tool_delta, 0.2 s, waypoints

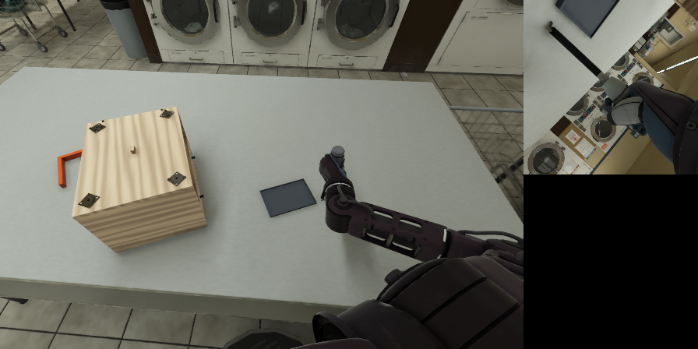R 220 496 445, 71 10 70, -71 15 69, 0, tips 29 53 86, 16 30 59, 5 29 59, -8 26 55, -18 25 53. Base. Head -26 51. Camera 634, 0 78 62, 100 0 0

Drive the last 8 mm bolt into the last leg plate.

R500499500500500500500t499502499i501509487m500510492r499510490l500509486 B500500500 E501500
